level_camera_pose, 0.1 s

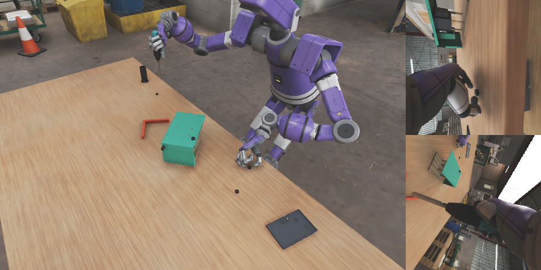R -260 490 1185, -79 34 -52, 55 0 -84, 0, tips 65 96 78, 21 36 85, 5 31 77, -12 23 56. L 194 836 764, 7 64 -76, 99 2 10, 13, tips 17 -27 106, 17 -67 108, 6 -43 74, -10 -40 66. Base. Camera 845, 0 65 76, 100 0 0
R435623546421534448555500416000t500500500i500500500m500500500r500500500 L549709441507564424599502510013t500500500i500500500m500500500r500500500 B500500500

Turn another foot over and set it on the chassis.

R435622546422535449555500416000t499499502i500500491m500501492r500505494 L549710441
